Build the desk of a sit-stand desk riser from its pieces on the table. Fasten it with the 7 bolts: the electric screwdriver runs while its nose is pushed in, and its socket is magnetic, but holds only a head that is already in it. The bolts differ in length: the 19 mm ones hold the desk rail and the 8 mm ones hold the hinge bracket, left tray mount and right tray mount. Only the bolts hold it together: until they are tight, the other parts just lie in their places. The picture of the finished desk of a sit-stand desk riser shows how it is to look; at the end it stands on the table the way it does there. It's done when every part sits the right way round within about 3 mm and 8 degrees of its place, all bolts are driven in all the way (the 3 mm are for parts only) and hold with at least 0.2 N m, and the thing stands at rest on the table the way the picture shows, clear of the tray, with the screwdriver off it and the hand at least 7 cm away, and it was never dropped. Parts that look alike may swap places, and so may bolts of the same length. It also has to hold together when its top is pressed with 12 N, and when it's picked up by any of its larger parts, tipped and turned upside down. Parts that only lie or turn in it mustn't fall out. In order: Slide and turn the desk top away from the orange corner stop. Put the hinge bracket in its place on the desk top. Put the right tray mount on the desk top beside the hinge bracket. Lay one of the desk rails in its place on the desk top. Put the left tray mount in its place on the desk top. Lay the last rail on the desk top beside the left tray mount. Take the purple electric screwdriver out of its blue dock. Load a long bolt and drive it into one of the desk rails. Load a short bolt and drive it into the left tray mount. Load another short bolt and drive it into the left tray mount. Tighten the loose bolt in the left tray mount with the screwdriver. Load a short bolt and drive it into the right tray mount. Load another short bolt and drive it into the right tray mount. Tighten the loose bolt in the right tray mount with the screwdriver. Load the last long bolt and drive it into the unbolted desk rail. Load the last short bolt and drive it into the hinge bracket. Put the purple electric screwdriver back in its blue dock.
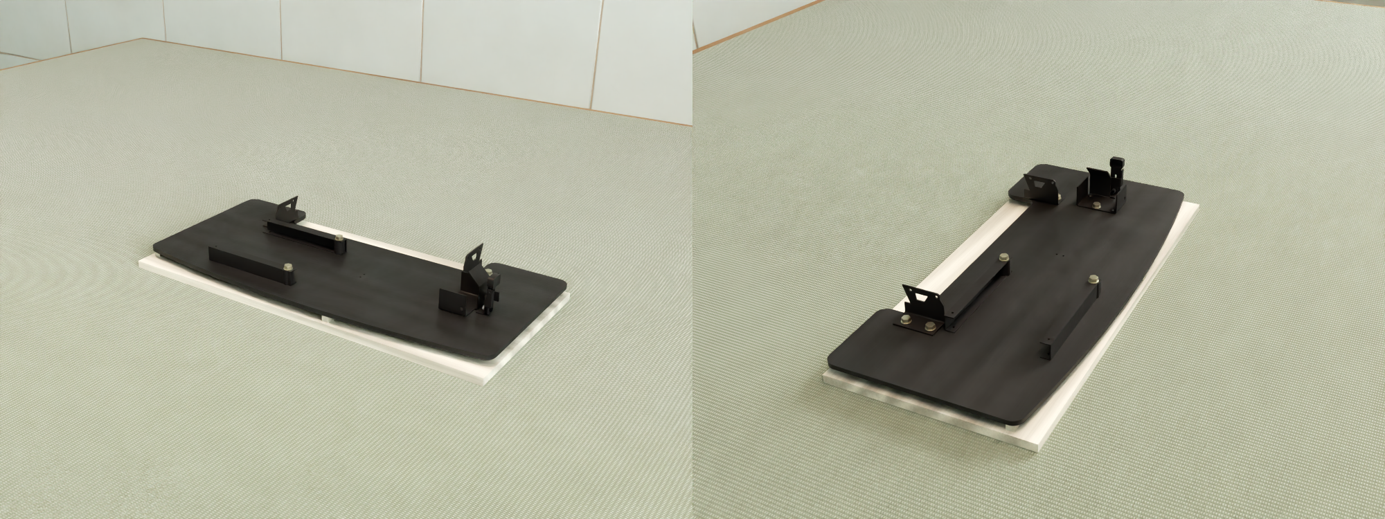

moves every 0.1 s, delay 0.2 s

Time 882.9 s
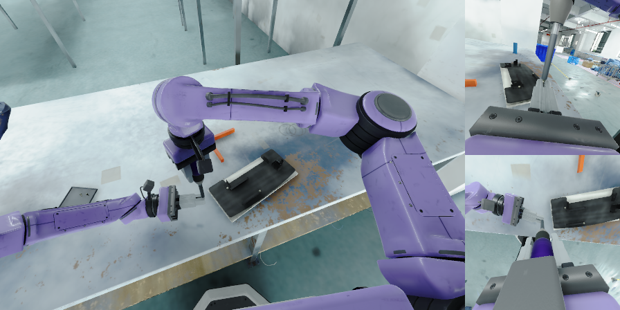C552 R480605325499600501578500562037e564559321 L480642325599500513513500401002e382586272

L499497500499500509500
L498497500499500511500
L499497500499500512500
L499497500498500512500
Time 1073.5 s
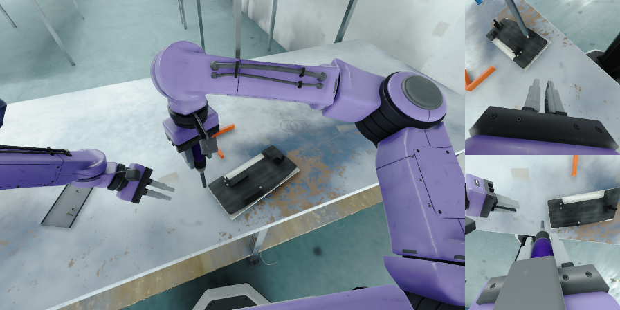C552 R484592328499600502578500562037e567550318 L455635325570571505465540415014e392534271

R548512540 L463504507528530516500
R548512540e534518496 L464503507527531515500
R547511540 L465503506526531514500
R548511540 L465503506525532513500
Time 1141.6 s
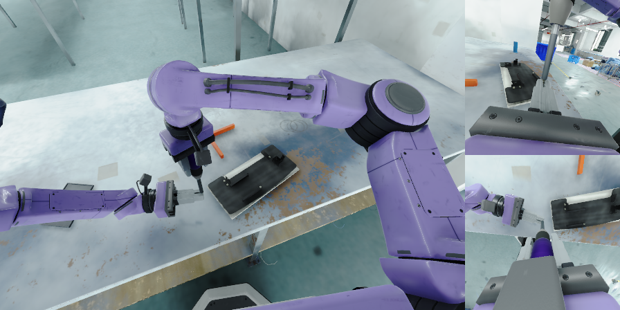C552 R480598326499600502578500562037e564553319 L480635325599502513513500401002e386570280

L498497500499500511500
L498497499499500511500
L498497499498500512500
R500503499 L498498499498500512500
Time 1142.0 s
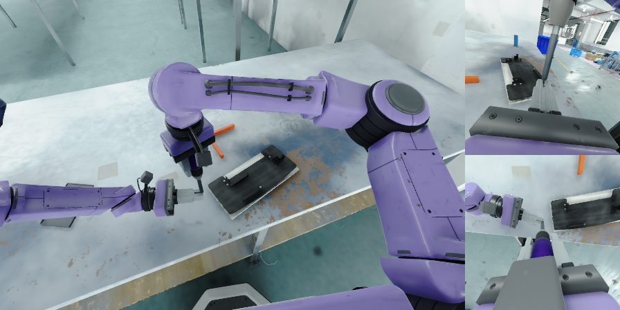C552 R480599326498600502578500562037e564553319 L480635325598511514514500401002e386565280

L499498499498500511500
R499502499 L498498500499500511500
L498498500499500512500
L499498500499500512500
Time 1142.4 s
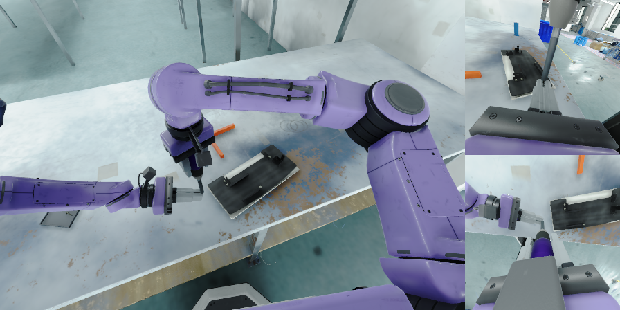C552 R480599326499600502578499562037e563553319 L479635325596525513513500401003e387558279

R498502499 L499499499499500510500
R500499500500500500500 L500500500500500499500
hold
hold
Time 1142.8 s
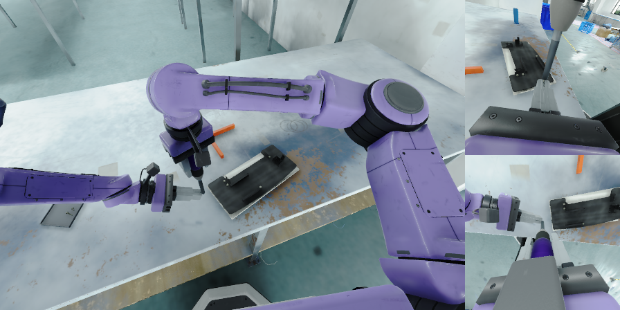C552 R480599326501600502578498562037e563553319 L478635325592536513514501401000e389551279

L500499500
hold
hold
hold
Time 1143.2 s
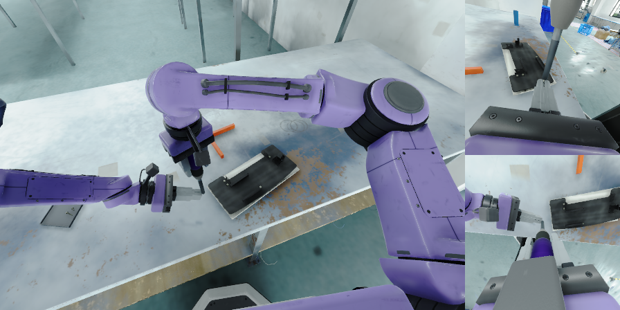C552 R480599326501600502578498562037e563553319 L479635325593534513514500401000e389553279

hold
hold
hold
hold
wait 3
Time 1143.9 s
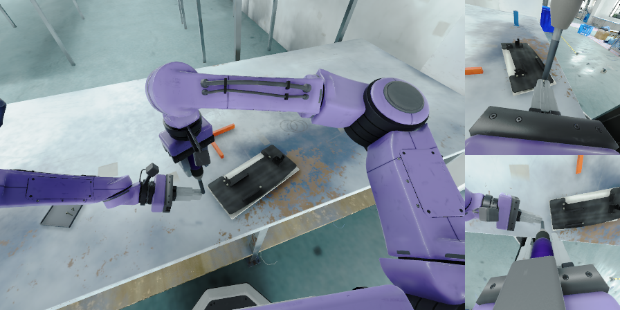C552 R480599326501600502578498562037e563552319 L479635325593534513514500401000e388553279

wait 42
R501498499
R501493499500500502500
R502488499
R502485499500500502500
R502485499501500502500
hold
hold
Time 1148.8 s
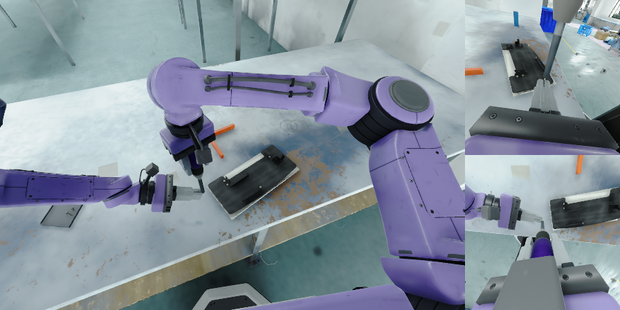C552 R481597326499600502578499562037e564551319 L479635325593534513514500401000e388553279

hold
hold
hold
hold
hold
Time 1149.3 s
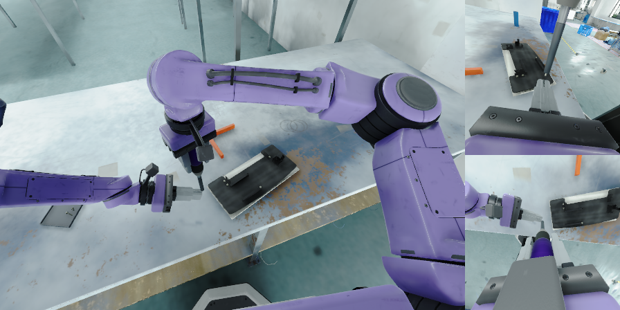C552 R481594326498600503578500562037e565550318 L479635325593534513514500401000e388553279

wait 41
L496500499500500500514
L488500498
L481499497
L477498496
L479499497
